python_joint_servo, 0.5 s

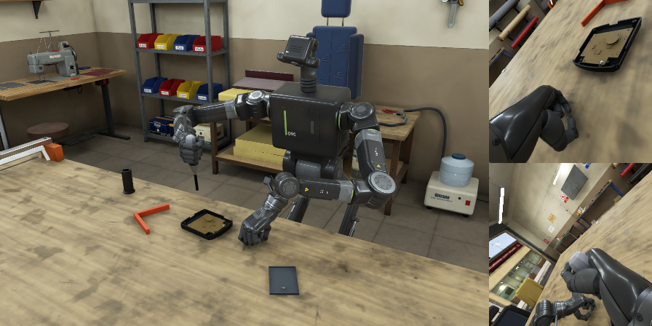R joints 73 65 -65 111 139 -9 31, 549 -135 268, 5 100 0, 100 -5 0, 0, tips 36 65 102, 20 37 69, 5 35 69, -9 31 66, -21 29 64. L joints 67 28 -60 89 52 -67 16, 587 68 -3, -2 2 -100, -81 59 3, 3, tips 17 -34 107, 18 -60 108, 6 -43 74, -10 -40 66, -22 -40 59. Torso joints 184. Base. Camera 1522 623 734, -78 -49 -39, -53 85 -2
right.servo_j([1.270, 1.140, -1.130, 1.932, 2.432, -0.150, 0.544])
right.gripper.move(0.000)
right.move_thumb(0.036, 0.065, 0.102)
right.move_index(0.020, 0.037, 0.069)
right.move_middle(0.005, 0.035, 0.069)
right.move_ring(-0.009, 0.031, 0.066)
right.move_little(-0.021, 0.029, 0.064)
left.servo_j([1.173, 0.486, -1.055, 1.562, 0.900, -1.172, 0.285])
left.gripper.move(0.003)
left.move_thumb(0.017, -0.034, 0.107)
left.move_index(0.018, -0.060, 0.108)
left.move_middle(0.006, -0.043, 0.074)
left.move_ring(-0.010, -0.040, 0.066)
left.move_little(-0.022, -0.040, 0.059)
torso.move(0.184)
base.move(0.000, 0.000, 0.000)

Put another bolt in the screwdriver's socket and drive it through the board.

right.servo_j([1.285, 1.143, -1.144, 1.932, 2.427, -0.151, 0.552])
right.move_thumb(0.034, 0.070, 0.099)
right.move_index(0.021, 0.046, 0.055)
right.move_middle(0.005, 0.043, 0.057)
right.move_ring(-0.010, 0.043, 0.051)
right.move_little(-0.022, 0.041, 0.047)
left.servo_j([1.172, 0.483, -1.056, 1.556, 0.898, -1.170, 0.283])
left.gripper.move(0.000)
left.move_thumb(0.017, -0.039, 0.107)
left.move_index(0.019, -0.051, 0.108)
left.move_middle(0.006, -0.043, 0.073)
left.move_little(-0.021, -0.040, 0.059)
